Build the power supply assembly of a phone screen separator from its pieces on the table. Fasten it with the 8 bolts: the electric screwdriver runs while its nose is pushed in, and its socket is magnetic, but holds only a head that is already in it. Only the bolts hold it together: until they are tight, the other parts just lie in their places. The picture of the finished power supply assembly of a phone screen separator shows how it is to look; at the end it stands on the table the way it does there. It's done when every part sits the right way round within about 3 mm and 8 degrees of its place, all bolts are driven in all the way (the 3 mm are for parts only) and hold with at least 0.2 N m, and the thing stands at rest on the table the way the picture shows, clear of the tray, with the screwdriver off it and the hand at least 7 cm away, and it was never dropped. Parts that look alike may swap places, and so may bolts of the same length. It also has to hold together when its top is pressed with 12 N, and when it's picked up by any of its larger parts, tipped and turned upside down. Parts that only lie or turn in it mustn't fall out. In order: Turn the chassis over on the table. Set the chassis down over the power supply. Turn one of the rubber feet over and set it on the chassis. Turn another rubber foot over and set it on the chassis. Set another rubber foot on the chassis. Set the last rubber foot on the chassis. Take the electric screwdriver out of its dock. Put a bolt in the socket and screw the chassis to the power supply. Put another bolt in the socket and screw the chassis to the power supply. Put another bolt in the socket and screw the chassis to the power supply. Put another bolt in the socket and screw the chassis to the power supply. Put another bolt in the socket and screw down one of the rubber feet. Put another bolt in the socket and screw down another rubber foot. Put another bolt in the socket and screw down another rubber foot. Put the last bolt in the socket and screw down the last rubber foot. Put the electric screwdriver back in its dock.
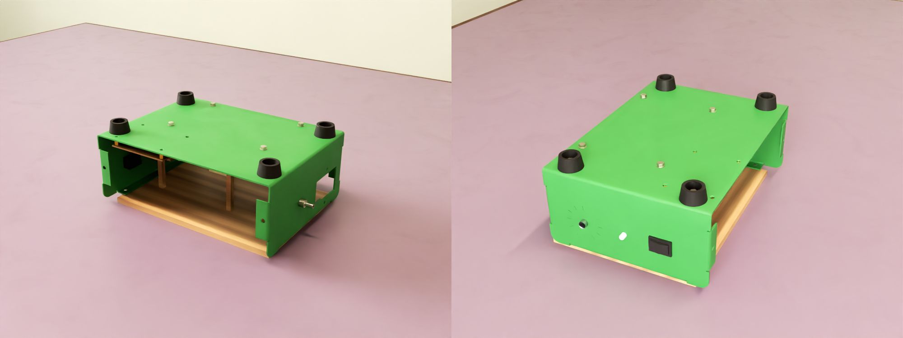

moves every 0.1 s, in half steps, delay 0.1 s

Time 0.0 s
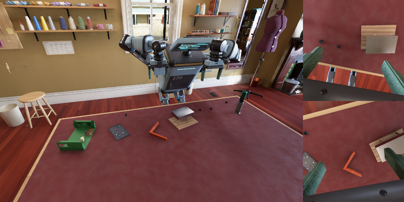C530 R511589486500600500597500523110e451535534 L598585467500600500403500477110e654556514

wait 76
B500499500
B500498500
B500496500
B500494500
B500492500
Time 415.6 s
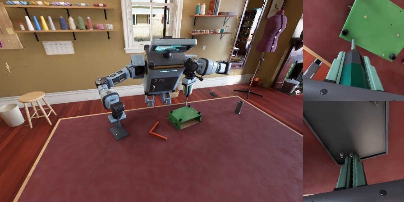C530 R433668448480593531416500446002e404607495 L567619481501600501425501433031e638577508

L500502500
R500500500 L500498500
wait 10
L500500500
L500506500
L500510500
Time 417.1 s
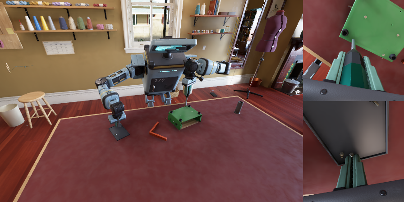C530 R433668448480593531416500446002e404607495 L568620481501600501425501433031e638577508

L500512500
hold
hold
hold
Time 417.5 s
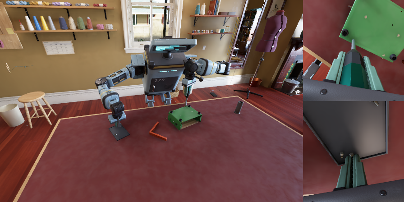C530 R433668448480593531416500446002e404607495 L567620481501600501425501433031e638578508

hold
hold
Le500524496
L499508498
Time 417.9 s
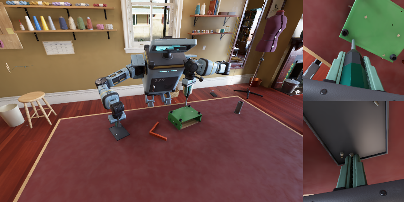C530 R433668448480593531416500446002e404607495 L568620481501600501425501433031e638578508

R500494500
R501490497494500497500
R501490493483500489500
R498492488472500481500
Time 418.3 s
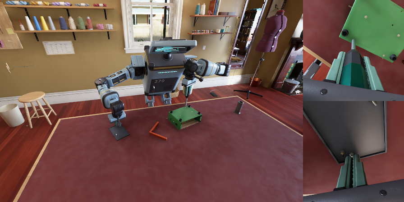C530 R434666447483595525416500446002e401606498 L567620481501600501425502433031e638580507

R498498485464500476500
R501506486467500477500
R501510490478500485500
R501510493489502492500 L500508500
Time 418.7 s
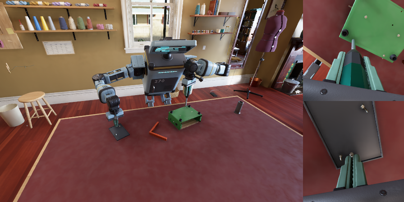C530 R433667444498600503416500446002e394602507 L567620481501600501425502433031e638580507

R500510496
R499510498499500498500
hold
R498502501500500500514
